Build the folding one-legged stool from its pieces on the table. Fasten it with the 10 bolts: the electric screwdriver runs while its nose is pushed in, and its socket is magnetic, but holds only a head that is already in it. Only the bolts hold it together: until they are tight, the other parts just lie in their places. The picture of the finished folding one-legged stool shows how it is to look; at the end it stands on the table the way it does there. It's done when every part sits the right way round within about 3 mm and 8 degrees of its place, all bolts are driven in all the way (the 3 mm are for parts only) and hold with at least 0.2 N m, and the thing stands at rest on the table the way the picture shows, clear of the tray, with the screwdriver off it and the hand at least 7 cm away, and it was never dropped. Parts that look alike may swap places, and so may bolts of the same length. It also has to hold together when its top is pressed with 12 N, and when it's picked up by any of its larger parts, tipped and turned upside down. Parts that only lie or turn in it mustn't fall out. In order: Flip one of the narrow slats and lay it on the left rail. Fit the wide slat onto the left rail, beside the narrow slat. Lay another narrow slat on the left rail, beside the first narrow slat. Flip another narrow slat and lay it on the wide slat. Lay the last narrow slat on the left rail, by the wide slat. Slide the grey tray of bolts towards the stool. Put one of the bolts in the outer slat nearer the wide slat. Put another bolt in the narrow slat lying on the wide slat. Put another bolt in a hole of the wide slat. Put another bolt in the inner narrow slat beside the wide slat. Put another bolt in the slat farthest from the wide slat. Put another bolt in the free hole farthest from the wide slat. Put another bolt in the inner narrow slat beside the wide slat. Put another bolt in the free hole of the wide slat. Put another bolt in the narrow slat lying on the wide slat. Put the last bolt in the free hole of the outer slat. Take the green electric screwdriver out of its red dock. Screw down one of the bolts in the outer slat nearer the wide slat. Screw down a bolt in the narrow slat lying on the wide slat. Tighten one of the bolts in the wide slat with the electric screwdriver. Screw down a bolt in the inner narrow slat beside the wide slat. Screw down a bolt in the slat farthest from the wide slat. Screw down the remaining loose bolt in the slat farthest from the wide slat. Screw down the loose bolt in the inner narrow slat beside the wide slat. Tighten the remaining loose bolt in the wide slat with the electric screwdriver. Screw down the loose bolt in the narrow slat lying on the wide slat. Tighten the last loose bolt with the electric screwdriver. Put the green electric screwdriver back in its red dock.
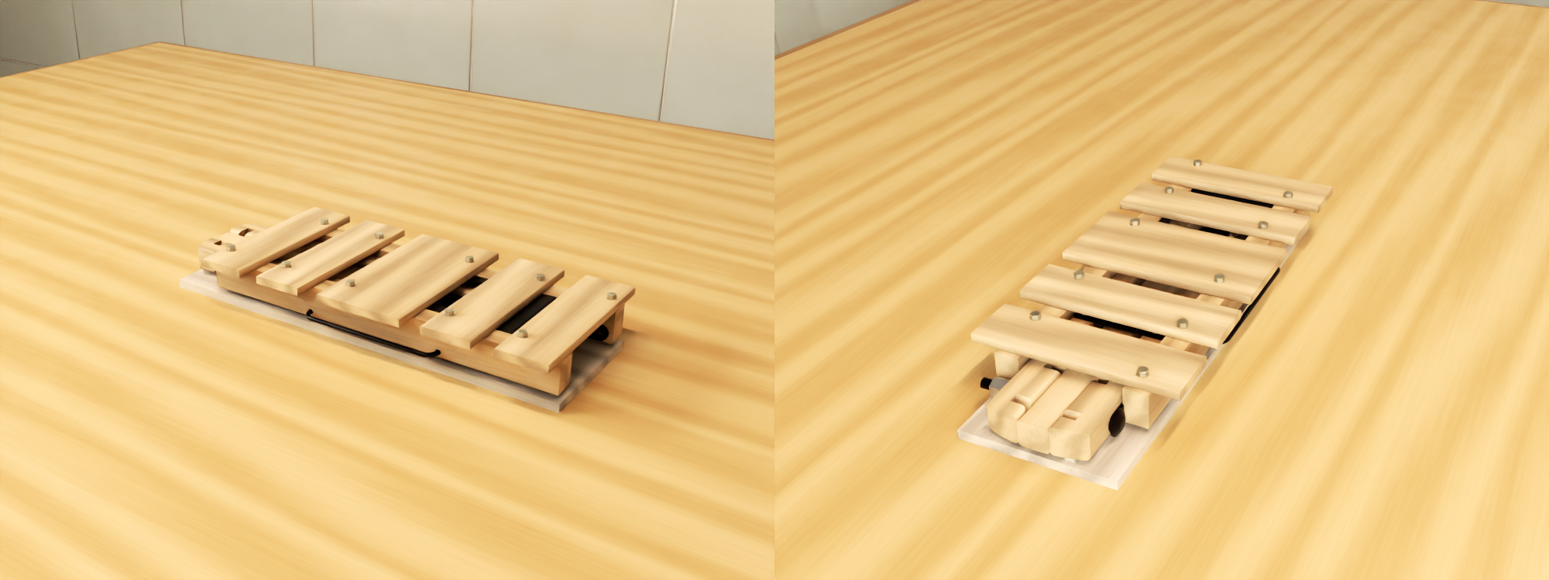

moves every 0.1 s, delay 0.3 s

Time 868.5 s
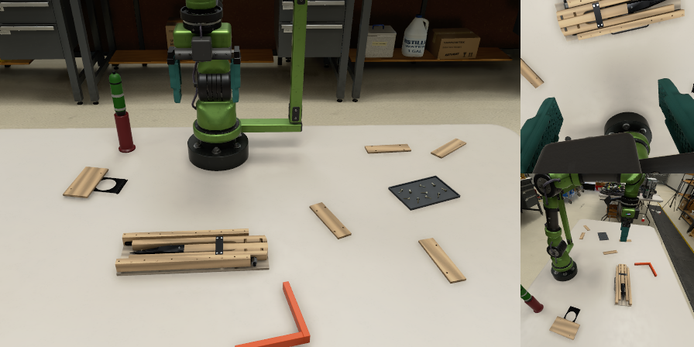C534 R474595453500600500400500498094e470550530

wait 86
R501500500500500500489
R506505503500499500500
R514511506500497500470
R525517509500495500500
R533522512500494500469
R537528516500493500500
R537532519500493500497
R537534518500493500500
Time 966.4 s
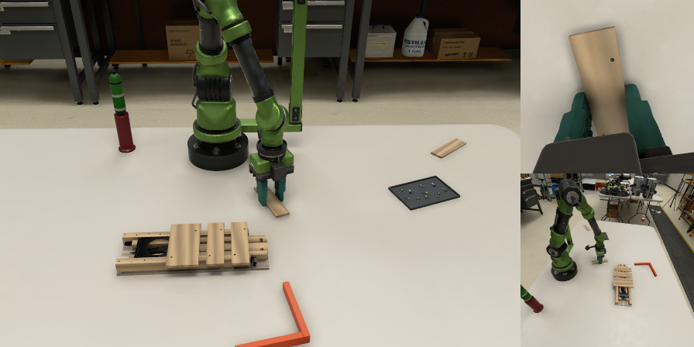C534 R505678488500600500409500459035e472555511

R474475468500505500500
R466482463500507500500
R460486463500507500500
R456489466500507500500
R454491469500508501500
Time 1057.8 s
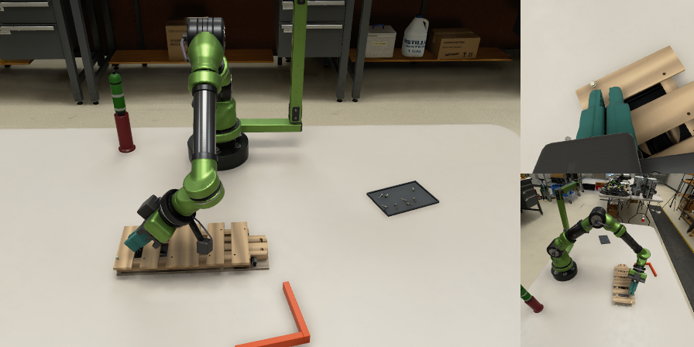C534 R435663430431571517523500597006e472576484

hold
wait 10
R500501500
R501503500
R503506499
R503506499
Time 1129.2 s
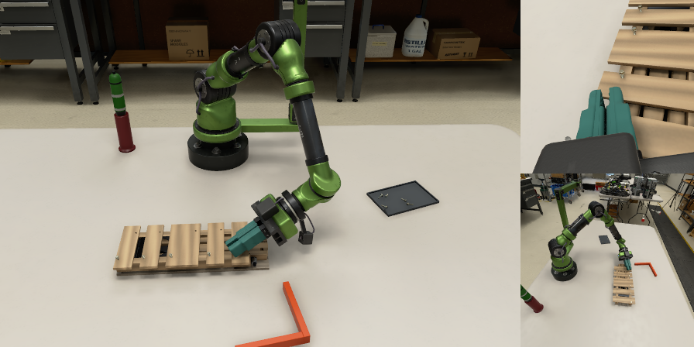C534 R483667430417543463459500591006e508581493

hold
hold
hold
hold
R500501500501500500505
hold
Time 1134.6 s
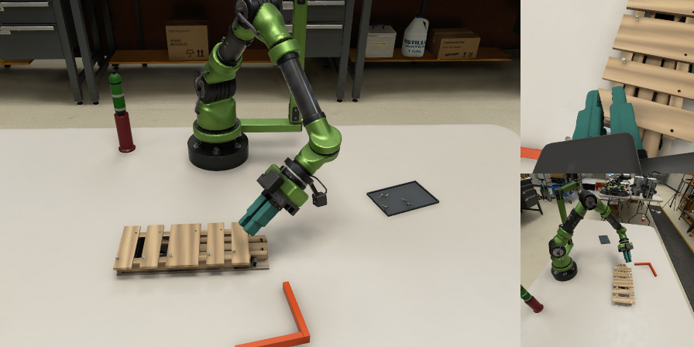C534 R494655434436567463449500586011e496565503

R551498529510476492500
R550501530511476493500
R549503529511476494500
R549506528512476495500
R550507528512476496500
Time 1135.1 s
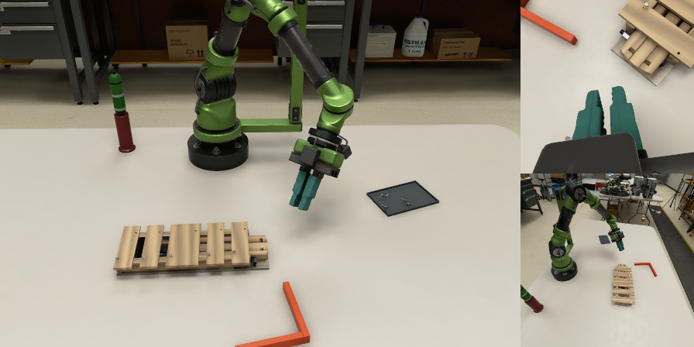C534 R521653448468583454417500556011e491558514

R549508528512476497500
R548508529512476498500
R548509531513476499500e512514482
R548510532513476500500
R546512531512477501500
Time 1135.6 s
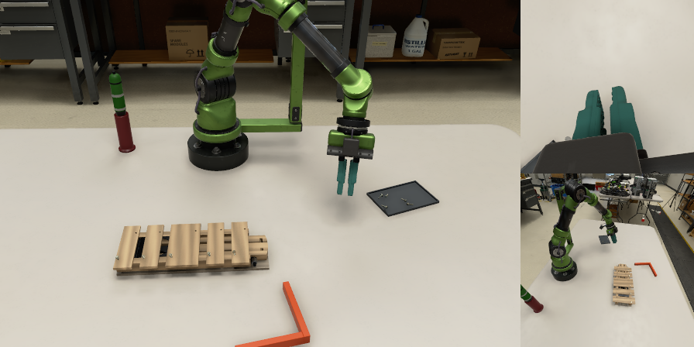C534 R547656464494593464401500515011e493559513

R545515531512477502500
R545517530511477503500
R541519526510479504500
R534520521508482504500
R522519513505488502500
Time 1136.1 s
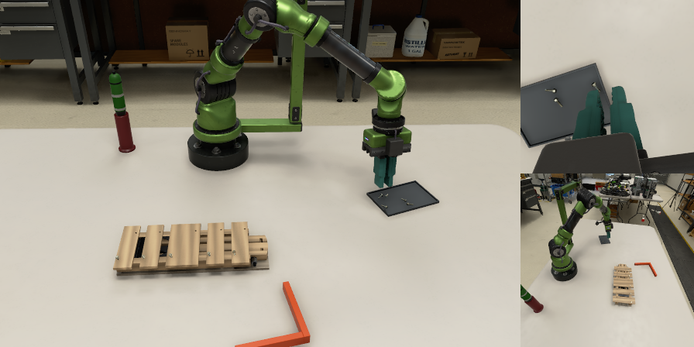C534 R572662480504599487404500472011e503569503

R509518505502494501500
R501514499
R500507498
R500502499
hold
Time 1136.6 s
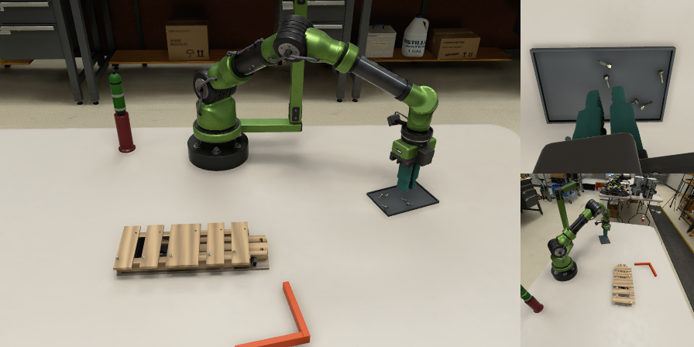C534 R587671489500600500415500447011e517583500

hold
hold
hold
hold
hold
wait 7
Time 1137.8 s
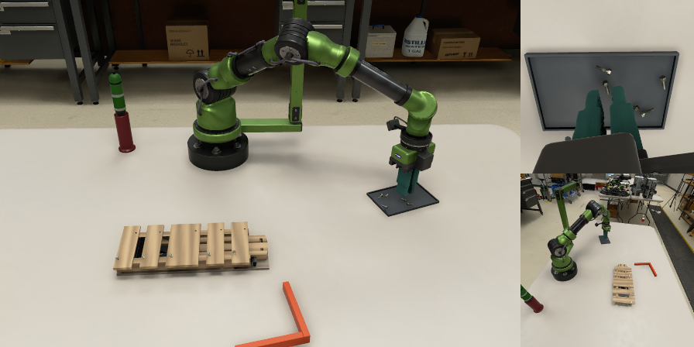C534 R587673489500600499415500447011e517583499

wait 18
R500500500501502500500
R500500499501507500500
R500500498500514500500
R500500498499520500500e500500500
R500500498500524500500
R499500497500528500500
R499500497500530500500
R499500497500530500500
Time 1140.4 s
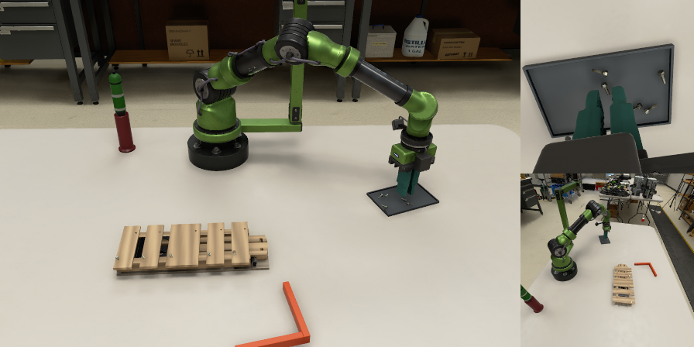C534 R587673488500600500407500464011e517584499

R499500497500530500500
R499500498500530500500
R499500498500531500500
R499501498500531500500
R499501498500530500500
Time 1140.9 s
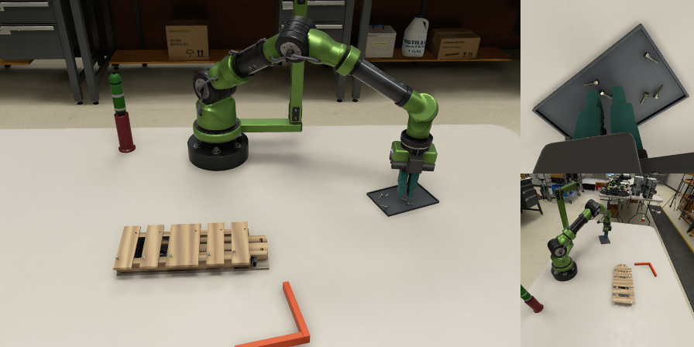C534 R586673487500600500401500517011e518583501

R498500497499530500500
R499499497499531500500e500498502
R499500498500531500500
R499501497500530500500
R499500497500530500500
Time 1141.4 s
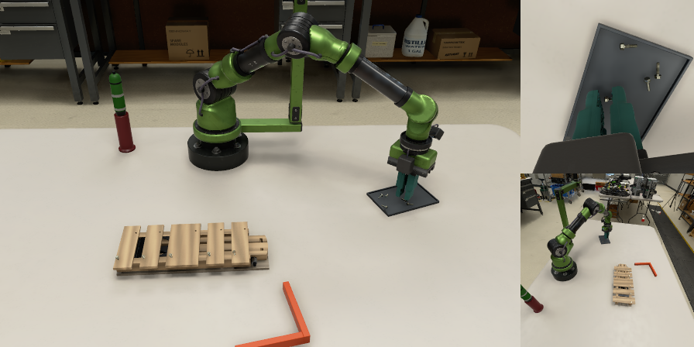C534 R586674485500600500426500567011e519581504

R499500497500529500500
R499499498500525500500
R499499499500521500500
R499500499500515500500
R499501500500510500500
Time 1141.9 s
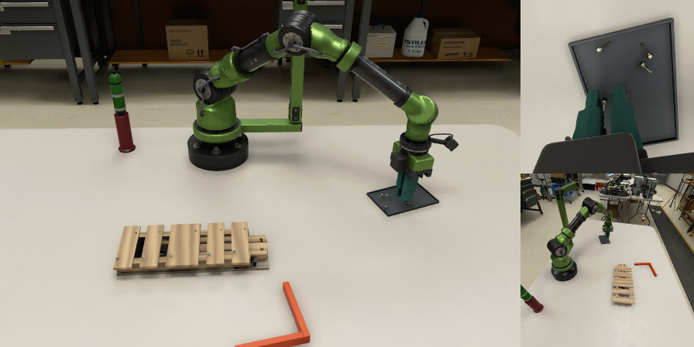C534 R585674484500600500472500596011e520581505

hold
hold
hold
hold
hold
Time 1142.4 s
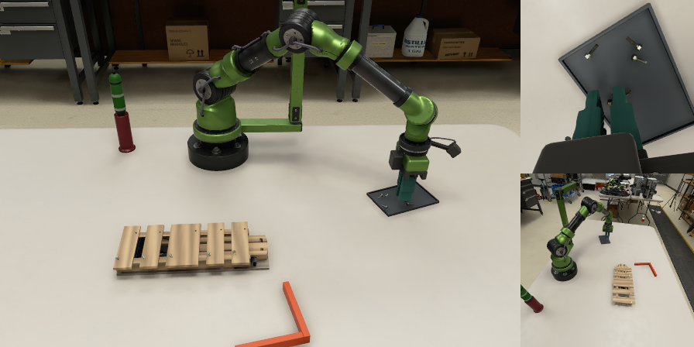C534 R585674484500600500497500600011e520580506

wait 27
R500500500500495500500
R499499500500488500500
R498500499500481500500
R498500498500476500500
R498500497500472500500
R497500497500470500500
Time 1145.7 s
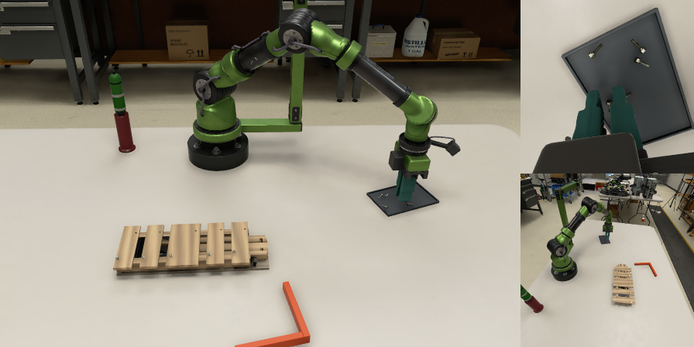C534 R584674484500600500485500599011e520580506

R497500498500469500500
R496500497500469500500e493501490
R496500497500468500500
R496500497500468500500
R496501498500469500500
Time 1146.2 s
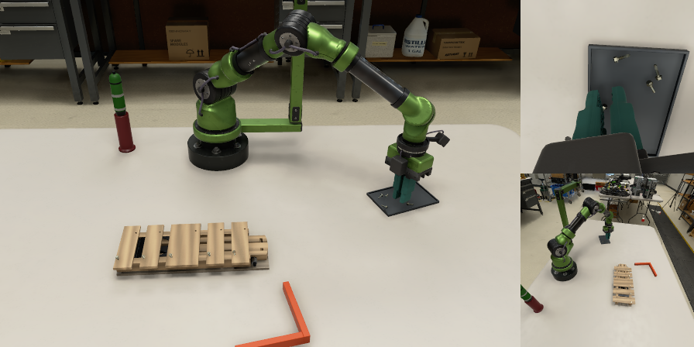C534 R583673482500600500437500578011e518580503

R496501498500469500500
R496501497500468500500
R497500498500468500500
R497500498500469500500
R497500498500469500500
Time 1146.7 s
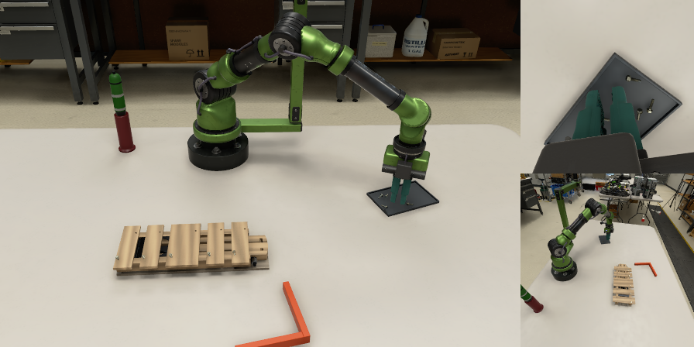C534 R581674481500600499405500530011e514580499

R497500497500468500500
R497500498500468500500
R497500498500469501500e495504492
R497500497500470501500
R497500497500472500500
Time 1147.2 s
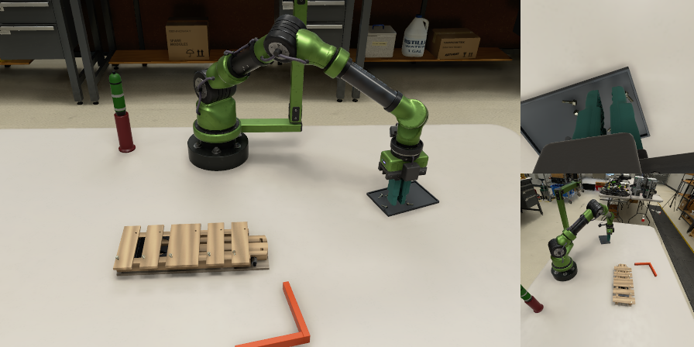C534 R579674480501600500404501472011e512581496

R497500499500476500500
R498500500500481500500
R499500500500487500500
R499500500500493500500
hold
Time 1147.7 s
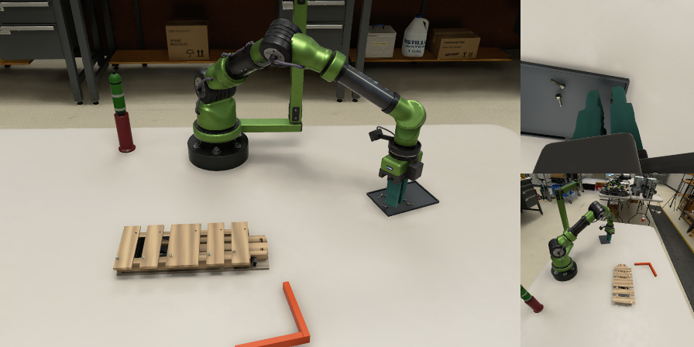C534 R578674479500600500429500430011e509582493

hold
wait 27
R499501500499503501500
R498503501497507503500
R497504503496511504500
R496505503495512505500
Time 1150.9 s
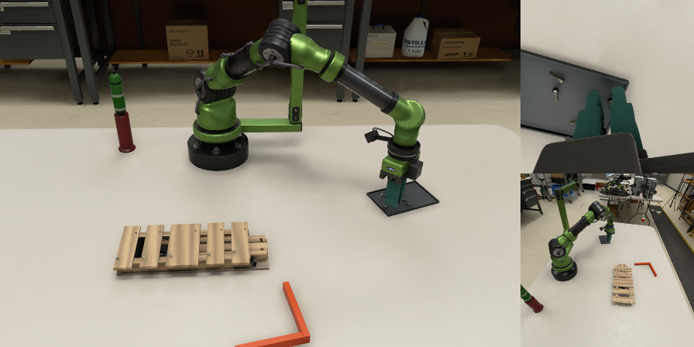C534 R577674479500600500436500424011e509582493

R496506502495513506500
R497505502495513506500
R497504502497511504500
R497504501499509502500
R498505500499506501500
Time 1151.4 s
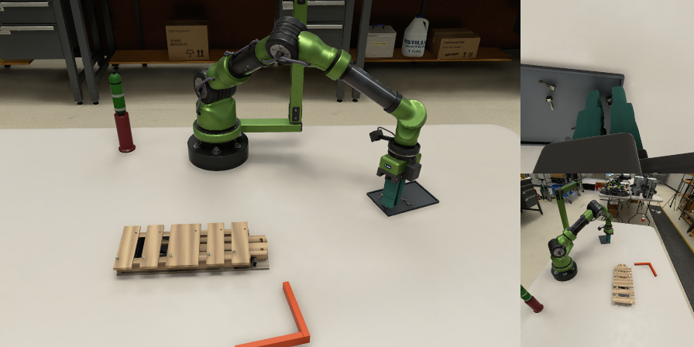C534 R576676480492599493423489437011e513582497

R500505501
R500504501500500500500
R500502500
hold
R500500500500500500497
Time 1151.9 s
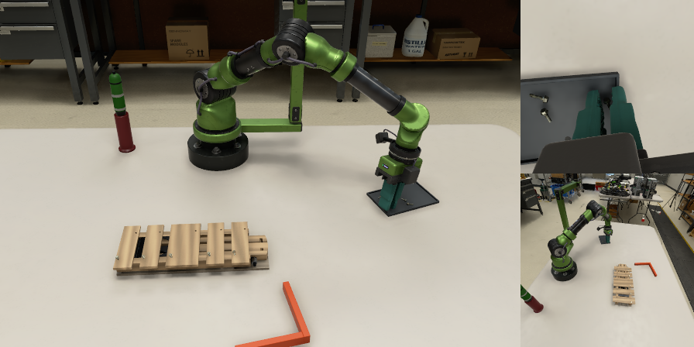C534 R575678480486599491416484449011e516583498

R500500500500500500506
hold
hold
R500500500500500500506
R500500500500500500506
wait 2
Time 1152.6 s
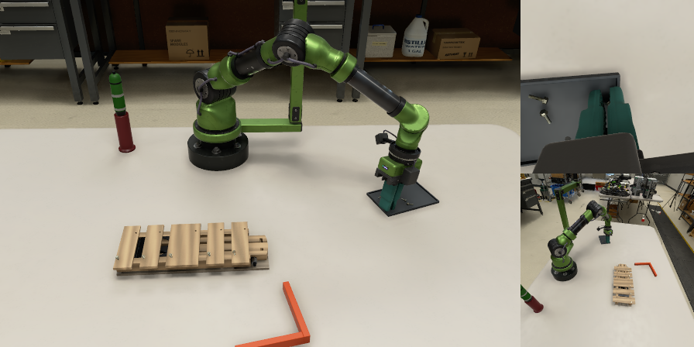C534 R575679480486599492416484449007e516584498

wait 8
R501499501
R504495503
R506492505
R506496505
R504502504
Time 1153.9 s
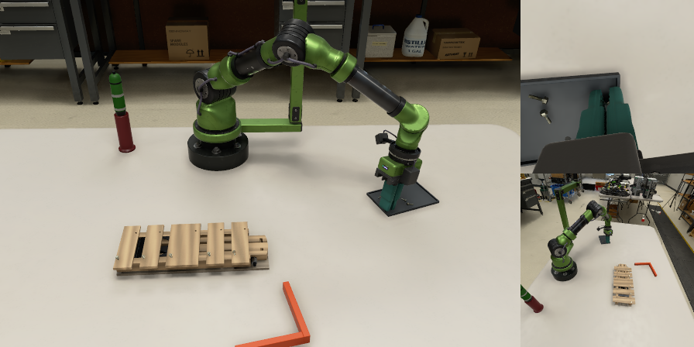C534 R575679481486599492416484449006e516584498

R501506502
R500505501500500499514
R500503501500500500506
hold
R500501500500500500500
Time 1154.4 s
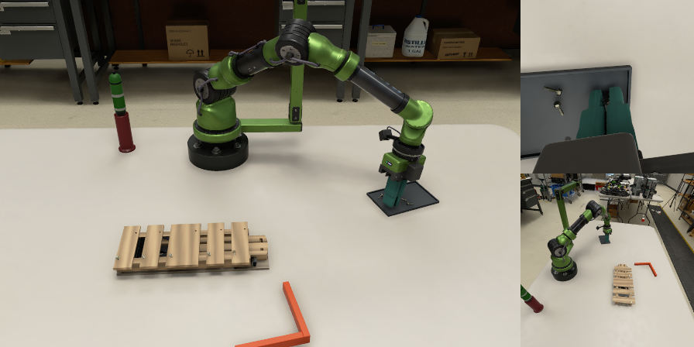C534 R577678483486599492416484449006e518584499

hold
hold
R500500500501498499500
R502499497503493496500
R504499495505490493500
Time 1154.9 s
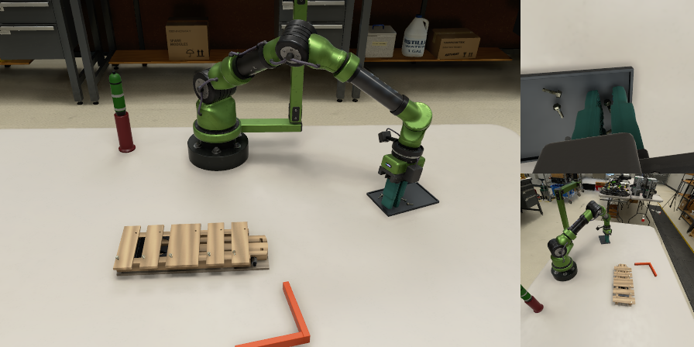C534 R577679483487599492416484449012e518584499

R503502496506491491500e484501483
R502504498506494492500
hold
hold
hold
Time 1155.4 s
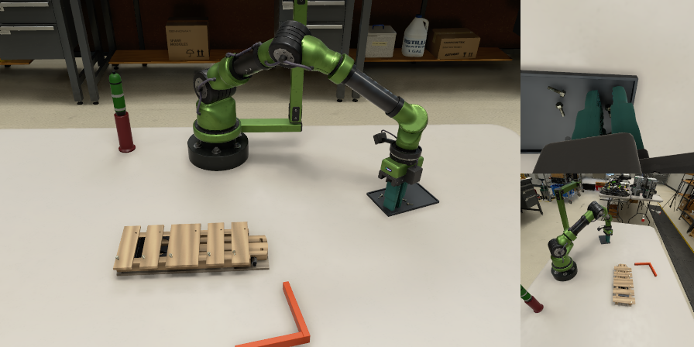C534 R578679481496600497421495439012e513584495

R500500500500500500497
hold
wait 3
R500501500500500500497
hold
hold
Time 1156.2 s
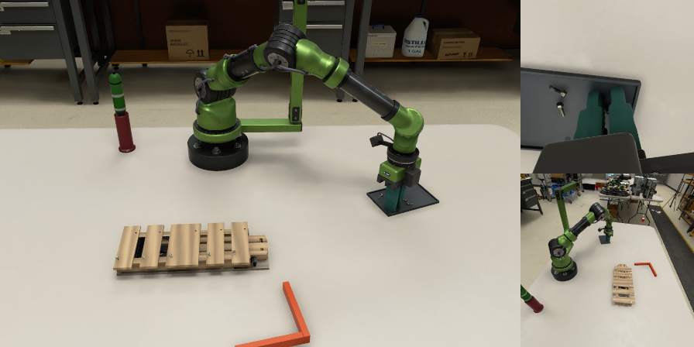C534 R579680481500600500423500437008e511585493

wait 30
R500499500
R500491500
R499480499500501499500
R491471496498505498500
R480467493496511498500
R468470488494519497500
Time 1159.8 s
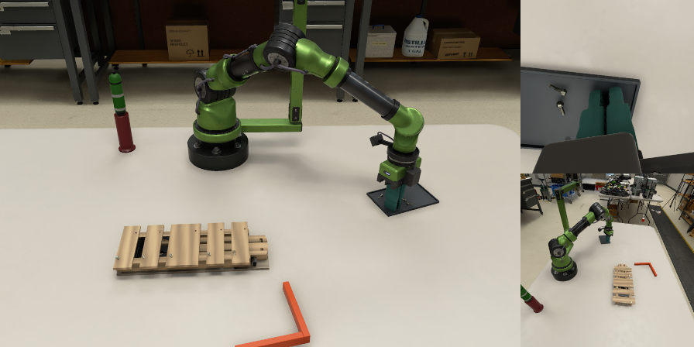C534 R579678481500600500423500437006e511584493

R459477483492526496500
R452482481490529496500
R450483481489530497500
R450485482488530498500
R450487482488530499500
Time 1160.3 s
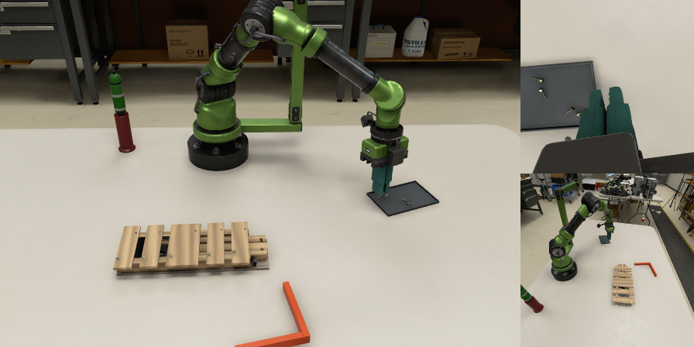C534 R566663476504599490409500459006e498569500

R449488482489529501500e484486523
R449490481489529502500
R448492480489530503500
R447494480489530505500
R446497481490530506500
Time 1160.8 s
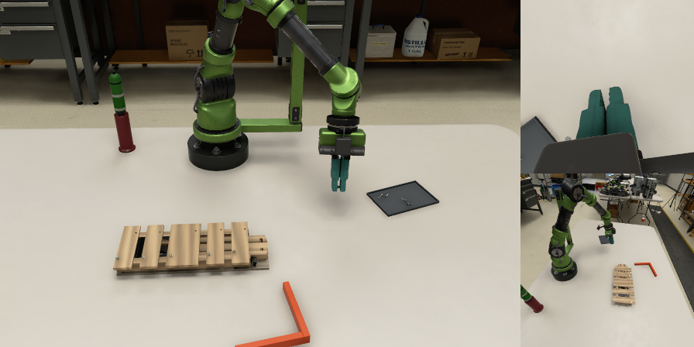C534 R539656467496595469401500513006e486556515

R446500483490530507500
R446502484491530508500
R447503484492529509500
R450505484493528510500
R456509485494525510500
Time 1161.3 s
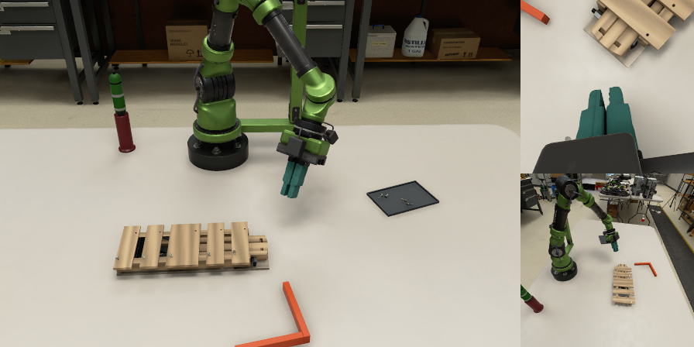C534 R511653457469586461422500563006e484554519

R472517491495516509500
R488522497496507508500
R498520500497502505500
R500515500
R500509500
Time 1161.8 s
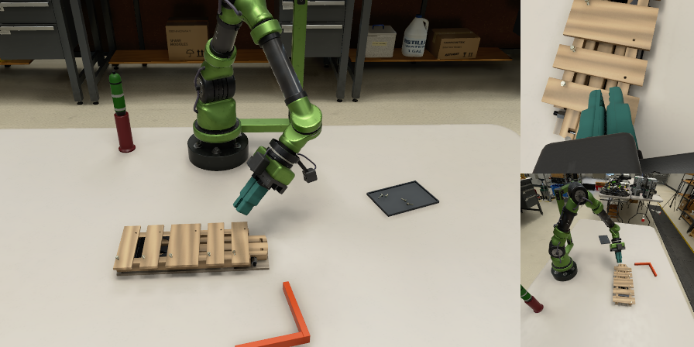C534 R487658449439574472458500591006e488559508

hold
hold
hold
hold
hold
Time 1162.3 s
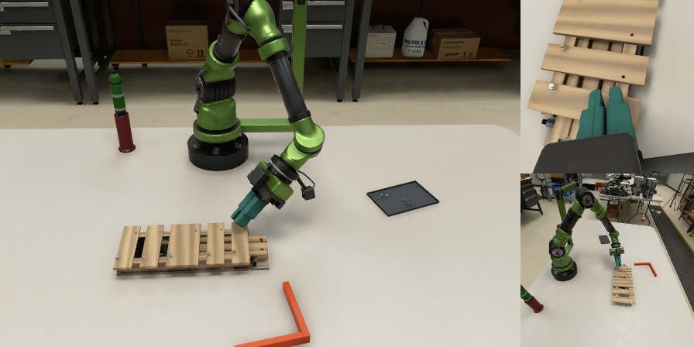C534 R486665449436571471460500592006e492563503

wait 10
R500501500
R501504501
R501507502
R500506501
R499503500
R500502500
R500502501500500502500
